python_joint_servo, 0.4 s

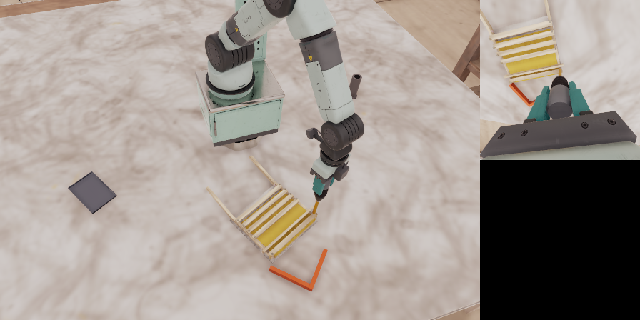R joints -18 35 0 109 0 37 -6, 437 109 196, -2 -1 -100, -41 91 0, 36. Camera 901 -280 1010, -59 19 -78, 30 95 0
arm.servo_j([-0.306, 0.610, 0.004, 1.898, -0.004, 0.649, -0.107])
arm.gripper.move(0.036)

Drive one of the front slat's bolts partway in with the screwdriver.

arm.servo_j([-0.304, 0.607, 0.005, 1.900, -0.004, 0.646, -0.108])
arm.gripper.move(0.000)
